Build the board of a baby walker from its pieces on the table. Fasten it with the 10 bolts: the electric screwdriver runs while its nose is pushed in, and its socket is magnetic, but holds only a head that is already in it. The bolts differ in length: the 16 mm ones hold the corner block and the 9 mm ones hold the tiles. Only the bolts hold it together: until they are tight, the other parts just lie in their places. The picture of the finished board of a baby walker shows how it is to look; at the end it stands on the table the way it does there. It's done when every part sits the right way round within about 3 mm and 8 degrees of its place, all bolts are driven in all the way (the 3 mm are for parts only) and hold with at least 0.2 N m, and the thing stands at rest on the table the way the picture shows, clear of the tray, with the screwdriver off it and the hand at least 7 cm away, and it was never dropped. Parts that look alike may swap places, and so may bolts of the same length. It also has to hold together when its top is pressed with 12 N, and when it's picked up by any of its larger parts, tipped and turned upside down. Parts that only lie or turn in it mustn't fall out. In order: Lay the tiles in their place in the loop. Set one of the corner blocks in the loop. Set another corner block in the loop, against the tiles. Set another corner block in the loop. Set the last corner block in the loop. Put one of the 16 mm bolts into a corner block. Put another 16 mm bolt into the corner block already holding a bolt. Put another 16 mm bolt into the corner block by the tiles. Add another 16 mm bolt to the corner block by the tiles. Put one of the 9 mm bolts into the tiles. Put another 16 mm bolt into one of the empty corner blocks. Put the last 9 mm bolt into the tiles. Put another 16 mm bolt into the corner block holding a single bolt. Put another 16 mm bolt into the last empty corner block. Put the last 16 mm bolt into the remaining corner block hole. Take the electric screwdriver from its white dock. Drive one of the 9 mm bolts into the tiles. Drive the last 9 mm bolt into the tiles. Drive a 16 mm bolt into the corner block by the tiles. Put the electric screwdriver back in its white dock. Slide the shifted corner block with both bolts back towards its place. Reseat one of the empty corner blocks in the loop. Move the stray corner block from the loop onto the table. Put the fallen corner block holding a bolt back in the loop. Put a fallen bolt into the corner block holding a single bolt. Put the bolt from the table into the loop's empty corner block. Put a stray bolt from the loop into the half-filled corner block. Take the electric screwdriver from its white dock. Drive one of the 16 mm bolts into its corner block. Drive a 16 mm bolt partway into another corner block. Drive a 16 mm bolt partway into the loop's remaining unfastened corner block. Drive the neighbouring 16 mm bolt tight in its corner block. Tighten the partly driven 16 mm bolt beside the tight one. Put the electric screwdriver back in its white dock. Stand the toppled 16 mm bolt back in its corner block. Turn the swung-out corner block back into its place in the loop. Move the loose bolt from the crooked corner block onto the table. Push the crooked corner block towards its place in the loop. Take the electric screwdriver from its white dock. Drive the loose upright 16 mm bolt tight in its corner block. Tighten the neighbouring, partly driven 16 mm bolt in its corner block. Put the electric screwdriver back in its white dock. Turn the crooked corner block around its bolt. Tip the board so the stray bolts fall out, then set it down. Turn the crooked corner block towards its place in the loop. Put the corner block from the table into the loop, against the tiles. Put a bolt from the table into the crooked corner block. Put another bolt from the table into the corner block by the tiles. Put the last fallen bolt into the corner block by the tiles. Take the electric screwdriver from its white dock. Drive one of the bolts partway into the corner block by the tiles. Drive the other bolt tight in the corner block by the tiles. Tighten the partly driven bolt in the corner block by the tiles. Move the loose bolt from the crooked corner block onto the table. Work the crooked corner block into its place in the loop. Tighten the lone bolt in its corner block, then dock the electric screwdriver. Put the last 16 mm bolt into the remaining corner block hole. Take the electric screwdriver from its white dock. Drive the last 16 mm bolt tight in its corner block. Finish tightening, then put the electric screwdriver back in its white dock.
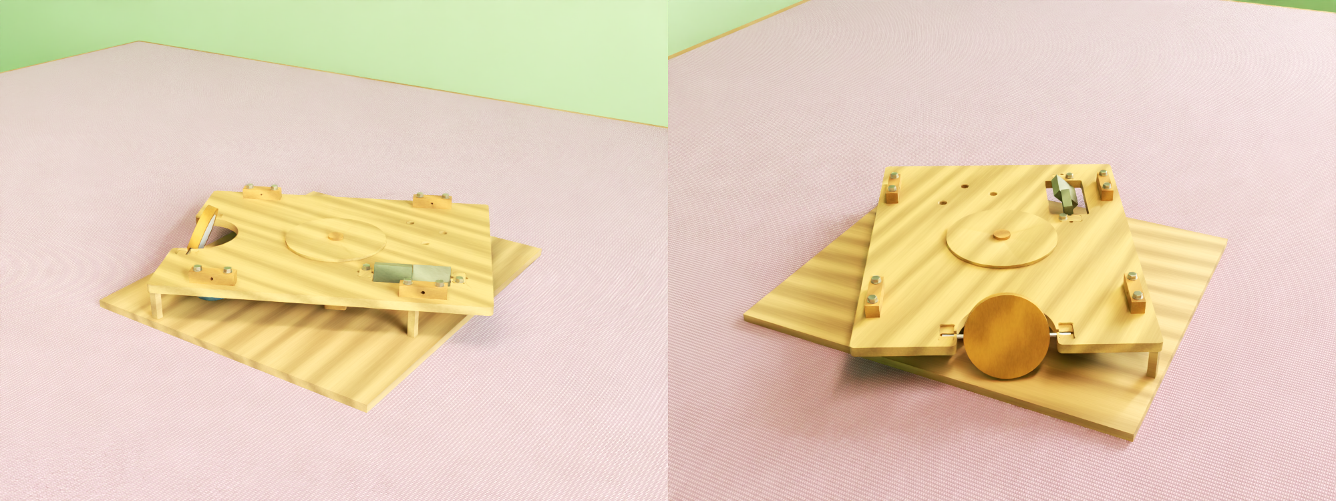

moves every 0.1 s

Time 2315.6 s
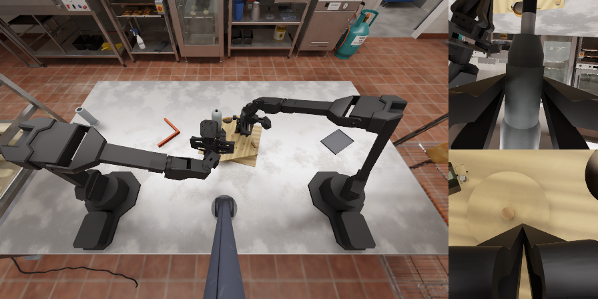C560 R511657358463593507507495600000 L494621337519530593402506519029 E500560

hold
hold
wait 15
L502493499
hold
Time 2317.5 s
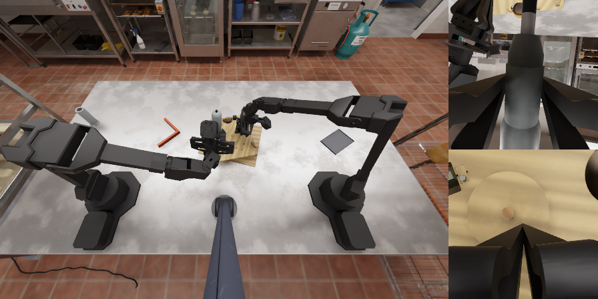C560 R511657358463593507507495600000 L494621337519530593402505519029 E500560

L502494499
hold
L503494499
L503494499
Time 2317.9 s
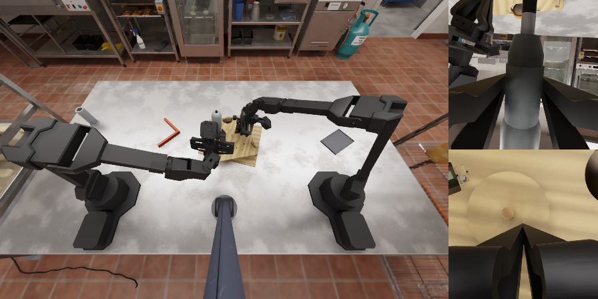C560 R511657358463593507507495600000 L494622336519530593402505519029 E500560

L503494499
L503494499
hold
L502494499
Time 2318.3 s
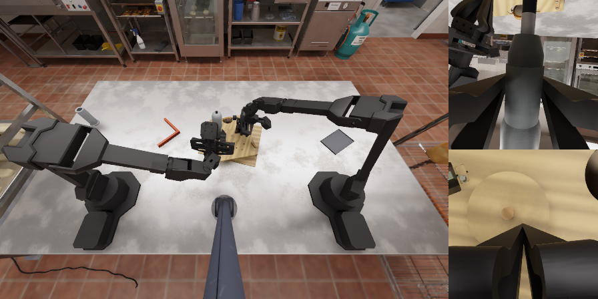C560 R511657358463593507507495600000 L494623336519530594402505519029 E500560

hold
hold
hold
hold
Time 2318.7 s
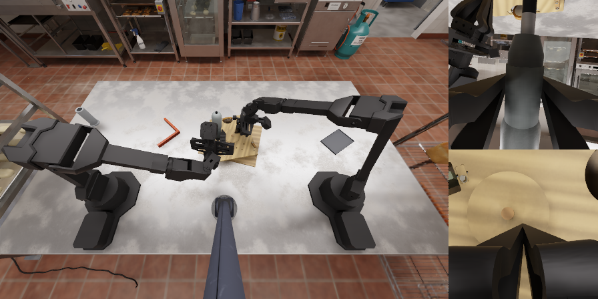C560 R511657358463593507507495600000 L494623336519530594402506519029 E500560

hold
hold
hold
hold
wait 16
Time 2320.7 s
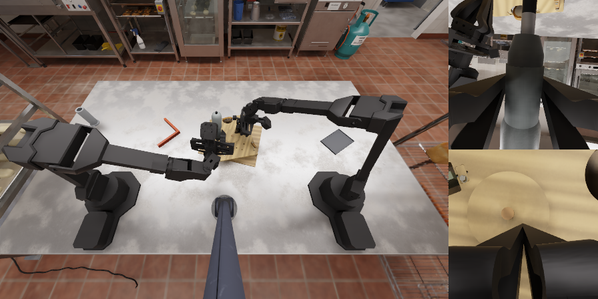C560 R511657358463593507507495600000 L494623336519530594402506519029 E500560

hold
hold
hold
hold
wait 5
